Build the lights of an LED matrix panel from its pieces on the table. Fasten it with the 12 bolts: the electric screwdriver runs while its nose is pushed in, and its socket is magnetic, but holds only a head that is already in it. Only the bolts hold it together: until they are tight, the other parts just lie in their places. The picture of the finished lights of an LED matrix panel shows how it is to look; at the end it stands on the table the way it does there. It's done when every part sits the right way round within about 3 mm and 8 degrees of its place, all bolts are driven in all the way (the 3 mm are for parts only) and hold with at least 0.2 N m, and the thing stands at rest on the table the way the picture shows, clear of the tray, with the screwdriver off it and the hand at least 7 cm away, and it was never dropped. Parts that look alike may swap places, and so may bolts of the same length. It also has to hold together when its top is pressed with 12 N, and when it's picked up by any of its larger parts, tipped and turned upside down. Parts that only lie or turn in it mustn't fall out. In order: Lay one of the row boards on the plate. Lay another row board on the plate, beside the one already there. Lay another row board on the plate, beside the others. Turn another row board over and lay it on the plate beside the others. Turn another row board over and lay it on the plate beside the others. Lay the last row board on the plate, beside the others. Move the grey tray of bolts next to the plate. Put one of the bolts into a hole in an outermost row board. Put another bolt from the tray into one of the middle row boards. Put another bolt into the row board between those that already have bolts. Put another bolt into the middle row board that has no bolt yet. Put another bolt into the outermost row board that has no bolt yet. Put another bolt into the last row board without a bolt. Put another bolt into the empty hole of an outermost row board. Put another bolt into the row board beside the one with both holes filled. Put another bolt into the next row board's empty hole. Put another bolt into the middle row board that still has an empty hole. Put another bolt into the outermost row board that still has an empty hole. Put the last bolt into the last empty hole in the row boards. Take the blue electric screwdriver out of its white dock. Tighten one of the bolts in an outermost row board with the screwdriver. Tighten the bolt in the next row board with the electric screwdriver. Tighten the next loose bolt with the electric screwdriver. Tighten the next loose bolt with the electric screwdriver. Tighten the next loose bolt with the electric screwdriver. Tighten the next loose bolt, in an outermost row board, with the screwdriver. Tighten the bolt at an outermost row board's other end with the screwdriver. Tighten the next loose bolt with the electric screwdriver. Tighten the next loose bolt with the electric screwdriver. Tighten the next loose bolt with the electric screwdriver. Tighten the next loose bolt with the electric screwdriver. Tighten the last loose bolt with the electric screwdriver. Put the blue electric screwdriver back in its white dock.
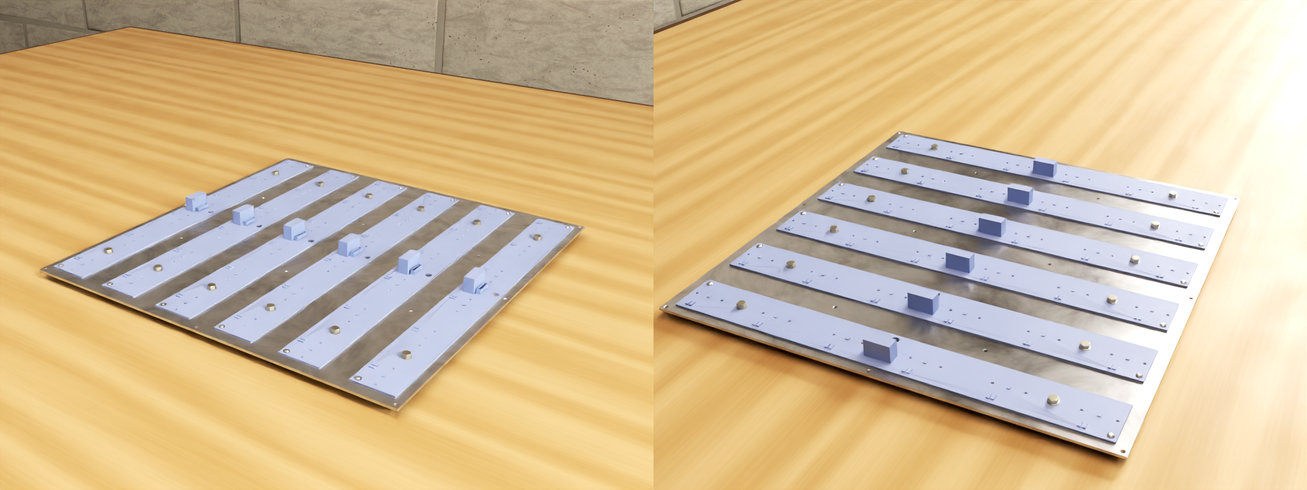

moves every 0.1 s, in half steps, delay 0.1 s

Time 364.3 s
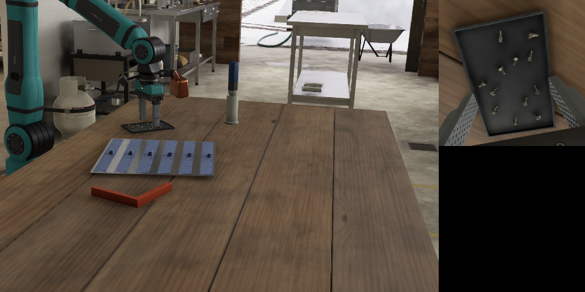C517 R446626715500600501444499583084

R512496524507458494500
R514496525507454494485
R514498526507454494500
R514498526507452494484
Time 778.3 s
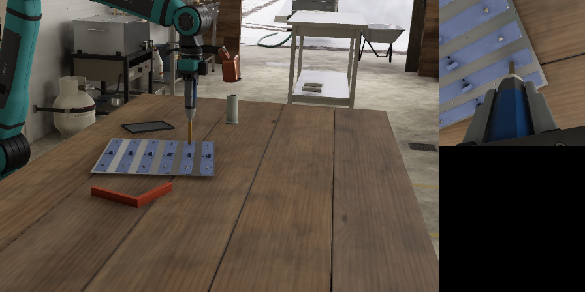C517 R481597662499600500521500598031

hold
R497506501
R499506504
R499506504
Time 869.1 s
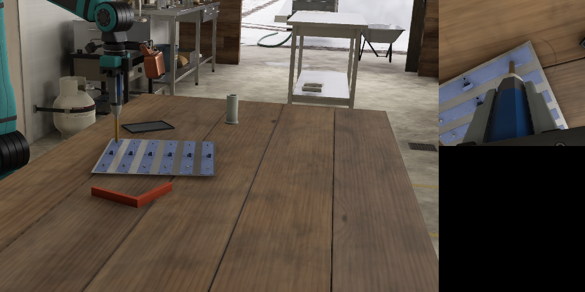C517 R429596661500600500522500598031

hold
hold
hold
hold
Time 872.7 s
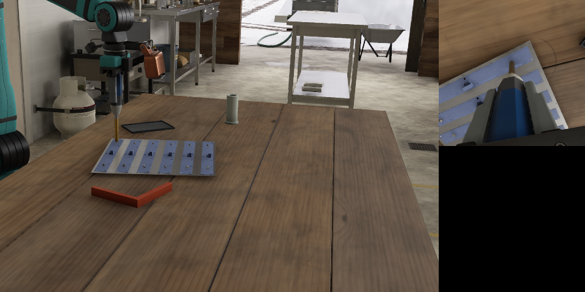C517 R429596661499600500522500598031

R499496502
R504490501
R506482500
R510474497
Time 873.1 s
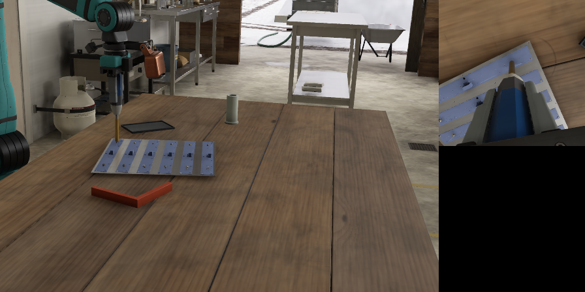C517 R429596661499600500522500598031

R510472497
R507478498
hold
hold
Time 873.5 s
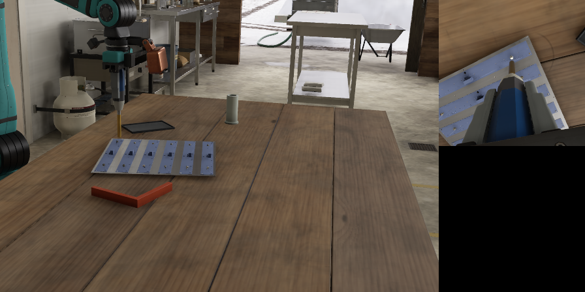C517 R431593661500600500522500598031

hold
hold
R497496501
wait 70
R501496503499500502500
R506500502499500508500
R512504502499500515500
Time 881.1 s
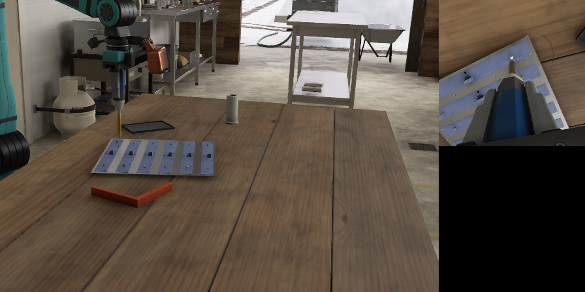C517 R431593661499600500522500598031

R518506503499500519500
R520506503501500520500
R517506506501500520500
R511508504500500517500
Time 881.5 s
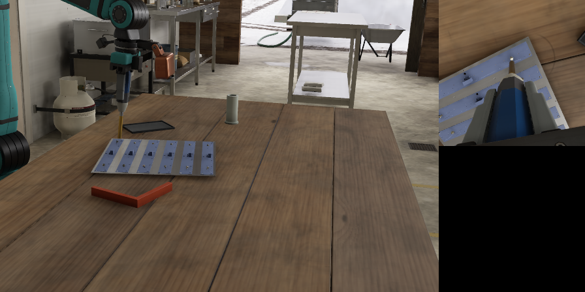C517 R434594661489599500522502598031

R507508505
R501508503500500506500
R497506503
R495504502
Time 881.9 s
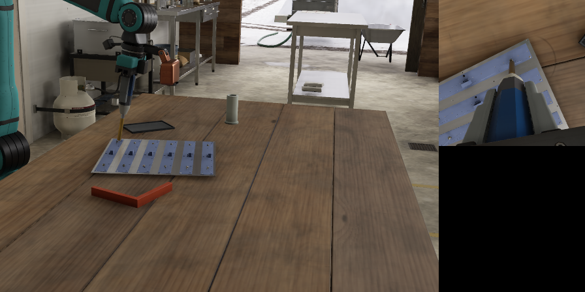C517 R435596661483598500521503598031

R495502502
R495500502
R493500502
R491500501
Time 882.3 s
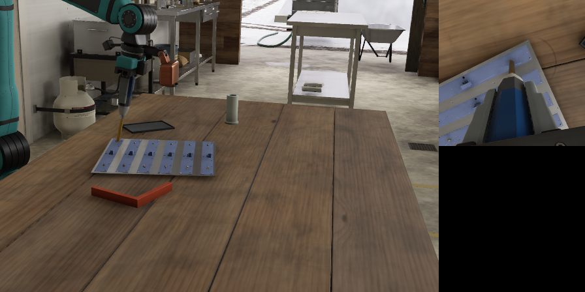C517 R434597662482598501521503598031

hold
R493500502
hold
R491500501501500496500
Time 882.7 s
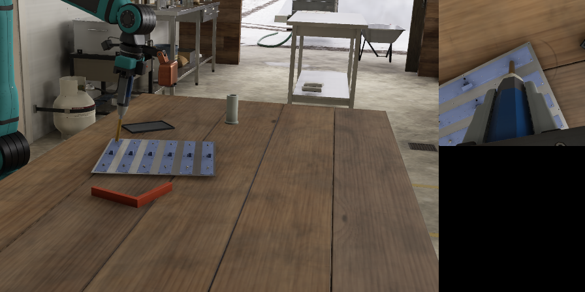C517 R434597661482598500521504598031

R487498501501500492500
R480498501501500485500
R476498502501500481500
R475500504499500478500
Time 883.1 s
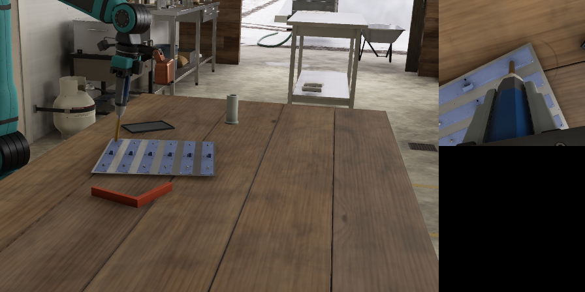C517 R432597661487599500521502598031

R477498504499500478500
R481498506500500483500
R488498504500500489500
R495498502500500494500
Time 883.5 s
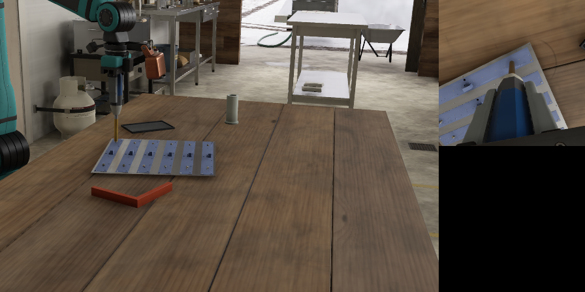C517 R428597662498600500522500598031

hold
hold
hold
hold
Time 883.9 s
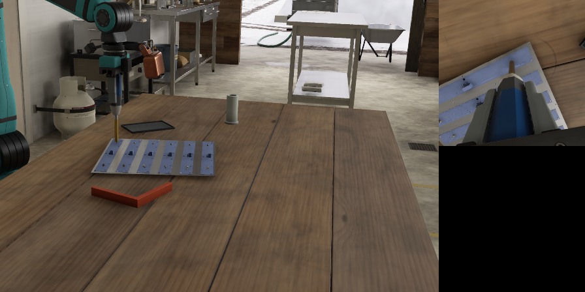C517 R428597662500600500522500598031

hold
hold
hold
hold
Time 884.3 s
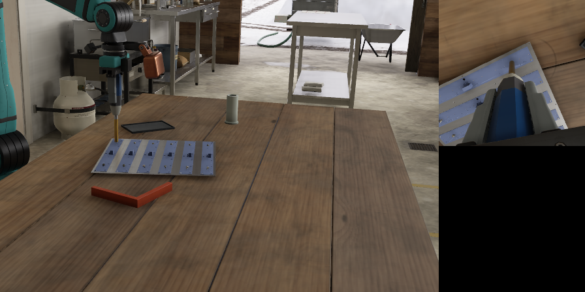C517 R428597662500600500522500598031

hold
hold
hold
hold
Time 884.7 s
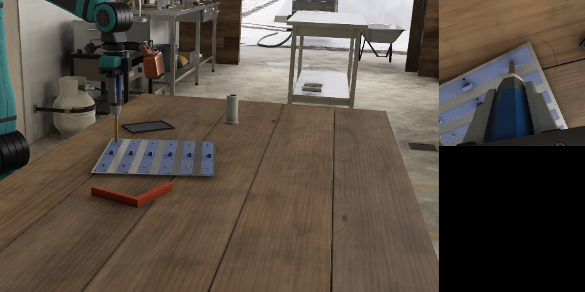C517 R428597662500600500522500598031

hold
hold
hold
hold
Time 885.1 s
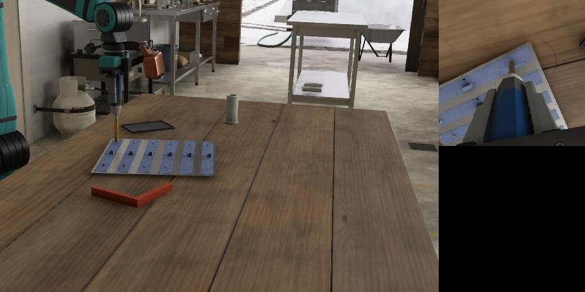C517 R428597662500600500522500598031

hold
hold
hold
hold
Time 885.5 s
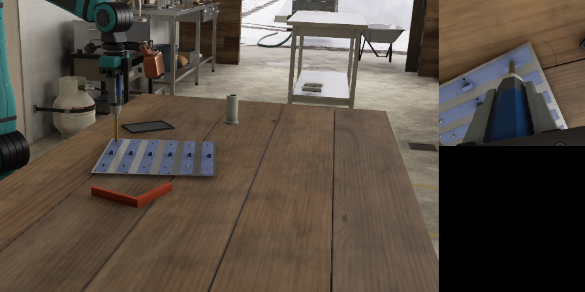C517 R428597662500600500522500598031

hold
hold
hold
hold
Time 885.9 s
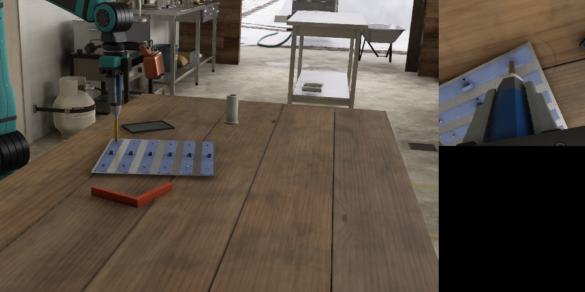C517 R428597662500600500522500598031

hold
hold
hold
hold
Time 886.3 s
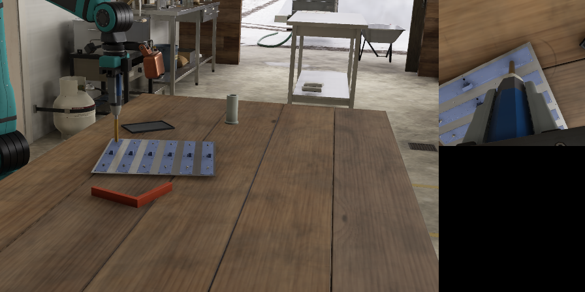C517 R428597662500600500522500598031

hold
hold
hold
hold
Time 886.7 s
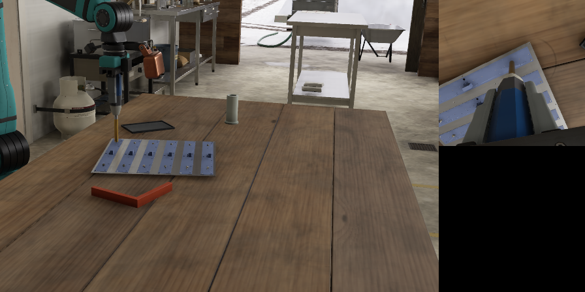C517 R428597662500600500522500598031

hold
hold
hold
hold
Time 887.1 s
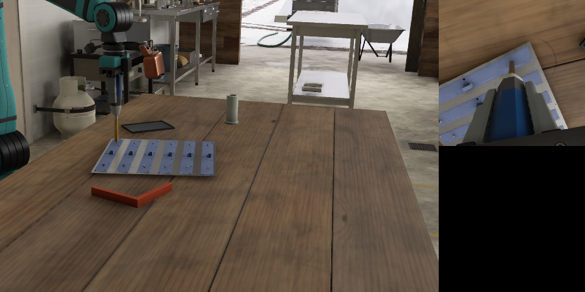C517 R428597662500600500522500598031

hold
hold
hold
hold
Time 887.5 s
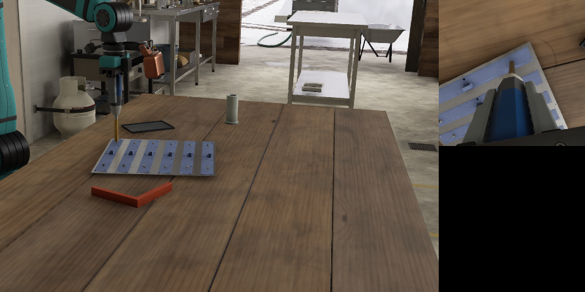C517 R428597662500600500522500598031

hold
hold
hold
hold
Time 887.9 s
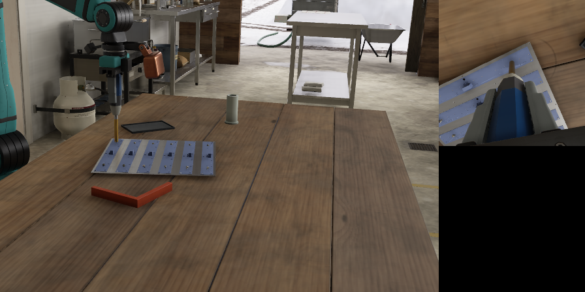C517 R428597662500600500522500598031

hold
hold
hold
R497498503
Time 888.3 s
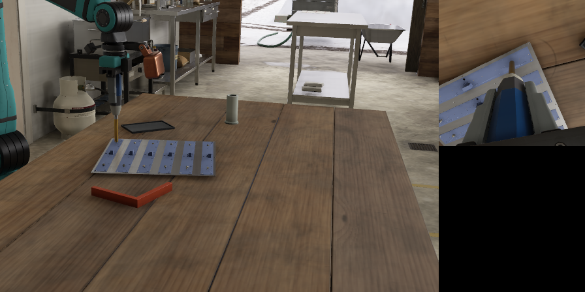C517 R428597662500600500522500598031

hold
R497502503
R497504501
R497506501
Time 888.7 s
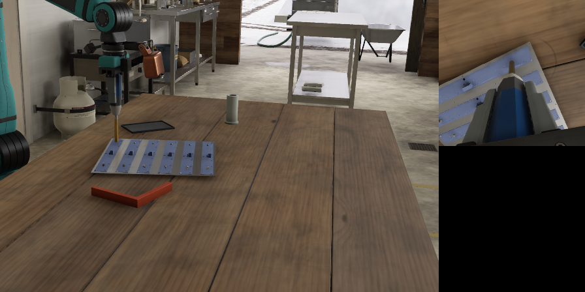C517 R428597662500600499522500598031

R499506502
R499506502
R502504501
hold
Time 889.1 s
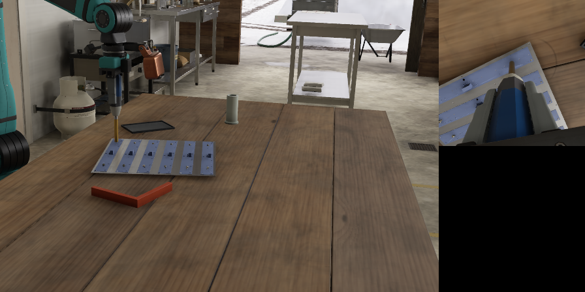C517 R428597662500600500522500598031

R501504498
R498504499
hold
R497506501
